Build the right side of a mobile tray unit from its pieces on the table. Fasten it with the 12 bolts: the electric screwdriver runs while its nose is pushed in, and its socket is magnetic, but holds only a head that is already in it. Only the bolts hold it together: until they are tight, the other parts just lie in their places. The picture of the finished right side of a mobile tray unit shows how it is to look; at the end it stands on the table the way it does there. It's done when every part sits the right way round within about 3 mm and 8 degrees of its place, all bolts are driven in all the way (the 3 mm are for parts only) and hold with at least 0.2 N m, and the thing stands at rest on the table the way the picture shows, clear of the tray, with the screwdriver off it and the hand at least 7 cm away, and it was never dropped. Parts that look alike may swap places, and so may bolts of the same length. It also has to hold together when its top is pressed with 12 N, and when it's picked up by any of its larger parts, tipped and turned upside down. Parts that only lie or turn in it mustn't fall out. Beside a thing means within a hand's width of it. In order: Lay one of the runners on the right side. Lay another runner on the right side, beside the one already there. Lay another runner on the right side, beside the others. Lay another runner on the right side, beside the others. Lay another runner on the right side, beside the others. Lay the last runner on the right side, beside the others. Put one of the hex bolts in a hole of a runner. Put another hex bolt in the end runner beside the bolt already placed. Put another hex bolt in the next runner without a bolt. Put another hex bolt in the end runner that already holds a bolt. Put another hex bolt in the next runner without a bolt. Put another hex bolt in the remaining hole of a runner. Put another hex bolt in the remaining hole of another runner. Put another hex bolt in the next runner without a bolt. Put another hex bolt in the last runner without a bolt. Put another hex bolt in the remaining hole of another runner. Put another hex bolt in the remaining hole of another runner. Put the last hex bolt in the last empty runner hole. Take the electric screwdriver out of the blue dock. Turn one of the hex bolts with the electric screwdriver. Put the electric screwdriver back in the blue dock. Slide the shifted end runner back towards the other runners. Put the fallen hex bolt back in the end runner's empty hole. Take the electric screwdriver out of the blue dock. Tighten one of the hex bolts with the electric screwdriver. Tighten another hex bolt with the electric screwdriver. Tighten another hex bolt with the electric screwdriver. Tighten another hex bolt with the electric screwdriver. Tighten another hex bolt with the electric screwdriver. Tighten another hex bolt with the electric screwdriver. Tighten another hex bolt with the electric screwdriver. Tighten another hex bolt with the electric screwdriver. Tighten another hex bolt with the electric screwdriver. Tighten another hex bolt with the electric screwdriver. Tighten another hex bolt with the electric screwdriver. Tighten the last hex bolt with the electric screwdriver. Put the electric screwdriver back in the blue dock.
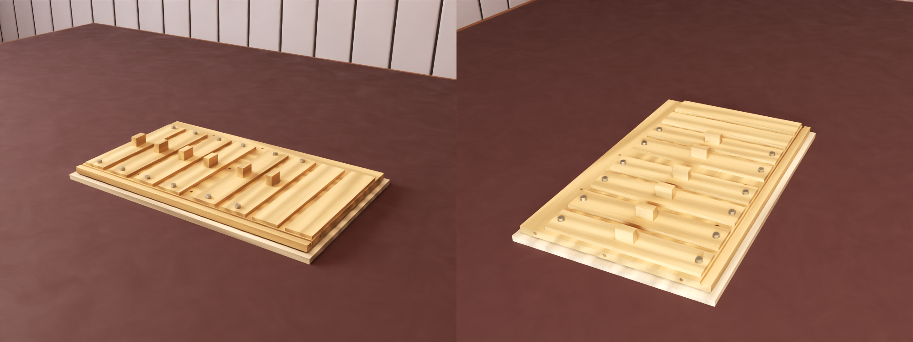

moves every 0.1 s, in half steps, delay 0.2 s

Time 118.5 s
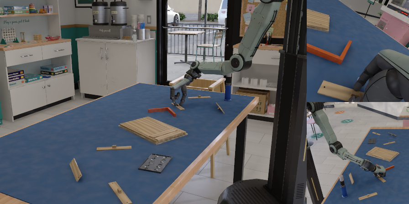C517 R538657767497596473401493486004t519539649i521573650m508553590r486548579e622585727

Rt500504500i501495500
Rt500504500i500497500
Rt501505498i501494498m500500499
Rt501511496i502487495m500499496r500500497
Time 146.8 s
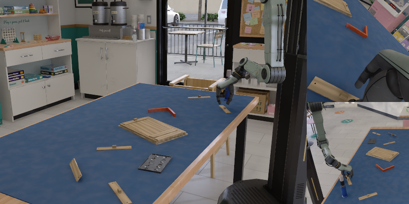C517 R607650753496600497400496503014t520533649i520580650m508552589r486549579e651592674

R503500488499512507500t500507498i501492498m500500497r500500497
Rt500510497i501490497m500500496r500500496
Rm500500496
Rt501504499m500500496r500500497
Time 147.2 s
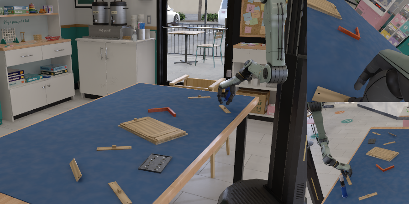C517 R607650749489599497402489515005t520539648i521573649m508553587r486549578e650590666

Ri500499500m500500496r500500497
Rt500501500i500499500m500500496r500500497
Rt499492503i499508503m500500503r500500506
hold
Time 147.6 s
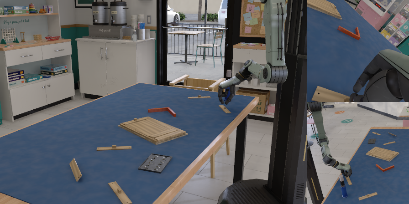C517 R607650749489599497402490515000t520545646i522567647m508553582r486549574e650590666

Ri499507502
Rm500500503
Rt500499500m500500503
hold
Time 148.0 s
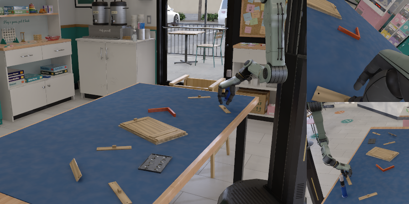C517 R607650749489599497402490514007t519537649i521575650m508552587r486549580e650590666

Rm500500502
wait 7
R502506499500496500500
R503514501500492500500
R504522503500490500500
R505528502500490500500
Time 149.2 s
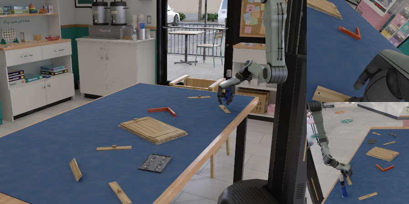C517 R607650749489599497401490513008t519537649i521576650m508552589r486549580e650590666

R504524503500492500500
R501516502t500501500
R500508500t500505500i500496500
hold
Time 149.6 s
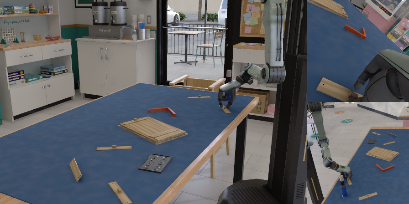C517 R608656750489599496401489506008t519537649i521576650m508552589r486549580e649591670

Rt500505500i500495500
Rt500505500i501495500
Rt500505500i501495500
Rt500505500i501495500
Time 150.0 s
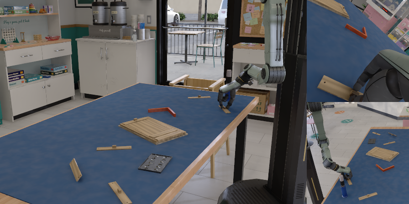C517 R608657750489599496401489506001t519541649i521572650m508552589r486549580e649591670

Rt500502500i500499500
Rt501508497i501492497m500500499r500500498
Rt501514495i502486495m500500496r500500496
Rt502518493i503482493
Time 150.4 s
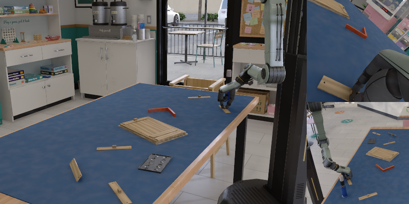C517 R608656750489599496401490506000t519545649i522569651m508552589r486549580e649591670

Rm500500496r500500496
Rt502519493m500500496r500500497
Rm500500496r500500497
Rm500500496r500501497
